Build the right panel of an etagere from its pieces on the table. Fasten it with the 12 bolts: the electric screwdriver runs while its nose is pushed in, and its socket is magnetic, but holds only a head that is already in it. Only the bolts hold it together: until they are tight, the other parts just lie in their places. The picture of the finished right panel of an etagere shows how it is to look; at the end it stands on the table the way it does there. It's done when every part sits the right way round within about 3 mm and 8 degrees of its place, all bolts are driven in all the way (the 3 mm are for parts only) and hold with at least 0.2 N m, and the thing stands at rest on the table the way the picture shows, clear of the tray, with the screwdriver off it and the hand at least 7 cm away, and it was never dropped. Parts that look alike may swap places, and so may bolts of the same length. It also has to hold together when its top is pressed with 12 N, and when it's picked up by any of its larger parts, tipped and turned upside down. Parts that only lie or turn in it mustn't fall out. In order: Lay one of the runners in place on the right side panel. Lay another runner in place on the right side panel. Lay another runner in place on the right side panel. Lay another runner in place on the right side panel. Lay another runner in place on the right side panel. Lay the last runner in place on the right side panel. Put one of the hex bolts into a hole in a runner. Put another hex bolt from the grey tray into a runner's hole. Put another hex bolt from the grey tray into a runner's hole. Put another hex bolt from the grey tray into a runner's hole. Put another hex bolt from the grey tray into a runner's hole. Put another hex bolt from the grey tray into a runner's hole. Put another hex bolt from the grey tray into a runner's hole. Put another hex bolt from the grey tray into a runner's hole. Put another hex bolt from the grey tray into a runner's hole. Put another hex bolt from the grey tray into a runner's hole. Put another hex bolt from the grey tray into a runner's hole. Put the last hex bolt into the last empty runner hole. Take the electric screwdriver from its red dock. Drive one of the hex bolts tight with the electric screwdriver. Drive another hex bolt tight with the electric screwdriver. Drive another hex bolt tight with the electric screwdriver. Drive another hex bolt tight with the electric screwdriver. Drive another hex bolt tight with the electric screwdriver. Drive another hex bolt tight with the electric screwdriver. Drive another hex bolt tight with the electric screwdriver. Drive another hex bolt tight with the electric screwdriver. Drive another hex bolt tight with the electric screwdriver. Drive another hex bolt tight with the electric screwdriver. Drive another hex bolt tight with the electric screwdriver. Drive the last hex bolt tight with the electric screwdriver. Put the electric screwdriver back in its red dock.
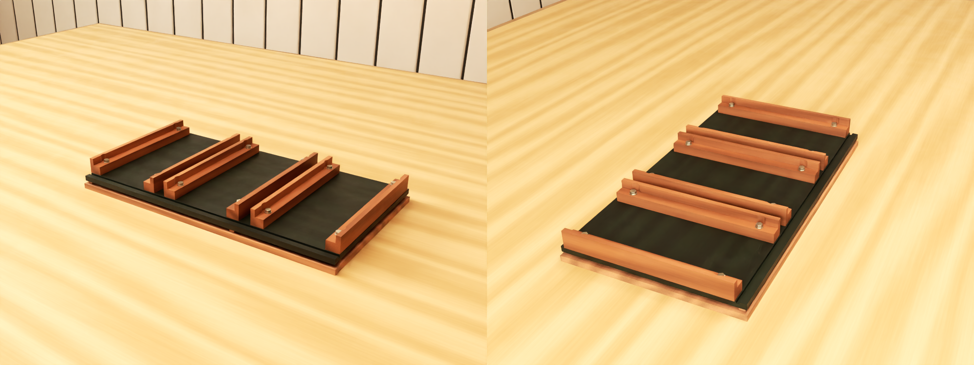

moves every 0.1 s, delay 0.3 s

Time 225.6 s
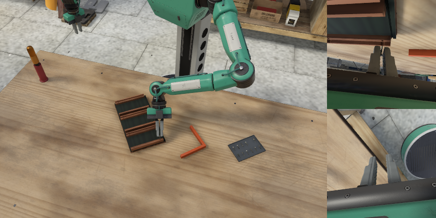C551 R376745598500600500568500573018e386680690 L495770431502572431600500503006e582700462

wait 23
L501500500
L501502500
L501503500
L501503500
L501503500
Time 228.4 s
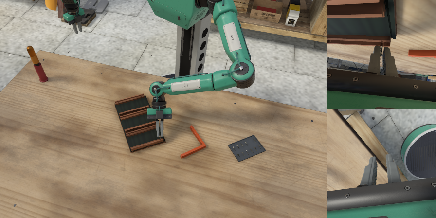C551 R376745598500600500568500573018e386680690 L495770431502572431600500503006e582700462

L500502500
L500502500
hold
L501502500
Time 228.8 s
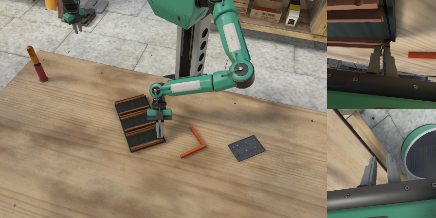C551 R376745598500600500568500573018e386680690 L496772430502573431600500503006e582701462

L501503500
L501499500
hold
L501499500
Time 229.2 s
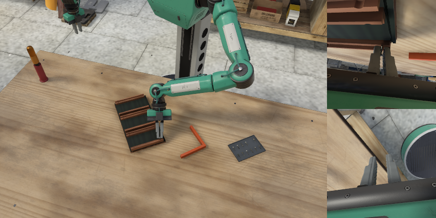C551 R376745598500600500568500573018e386680690 L495773430502572431600500503006e582702462

hold
hold
hold
hold
hold
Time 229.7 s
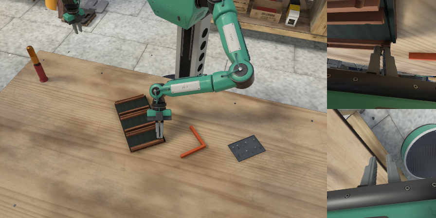C551 R376745598500600500568500573018e386680690 L495773430502572431600500503006e582702462

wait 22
L501498501
hold
L500497501
L500498501
L500500501
L501501501
L501502501
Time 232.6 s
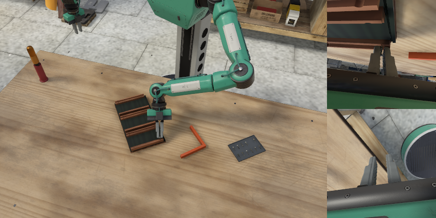C551 R376745598500600500568500573018e386680690 L495772431502573431600500503006e582702462

L501502501
L501502501
L501502501
L501502500
